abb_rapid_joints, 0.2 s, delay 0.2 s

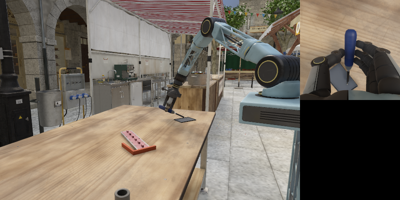R joints 37 55 2 81 29 36 9, 789 -420 844, 34 13 -93, 38 -92 0, 25, tips 0 -26 175, 30 23 178, 0 22 178, -30 22 178. Torso joints 516. Base. Camera 82 1012 1177, 51 -84 -16, -86 -52 0
MoveAbsJ [37.0,55.1,2.0,81.2,28.8,35.6,9.1], vmax, fine, tool0;
g_MoveTo 25.0;
Set_thumb [0.0,-26.2,175.4];
Set_index [30.3,22.6,177.8];
Set_middle [0.0,22.2,178.1];
Set_ring [-30.3,22.0,178.2];
Set_torso [515.9];
Set_base [0.0,0.0,0.0];

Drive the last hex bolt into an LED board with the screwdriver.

MoveAbsJ [38.4,55.0,3.1,83.1,28.7,34.7,6.3], vmax, fine, tool0;
g_MoveTo 9.9;
Set_thumb [0.0,-0.3,164.5];
Set_index [30.3,9.3,173.6];
Set_middle [0.0,7.2,173.1];
Set_ring [-30.3,6.8,172.9];
